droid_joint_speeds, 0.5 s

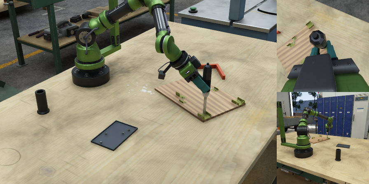R joints -33 54 -68 95 72 86 -127, 557 4 887, 51 41 -76, 63 -78 0, 28. Camera 1064 -1059 1503, -53 70 -48, 80 59 -2

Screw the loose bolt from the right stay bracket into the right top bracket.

[0.00, 0.01, 0.01, 0.01, 0.01, -0.01, -0.01, 1.00]
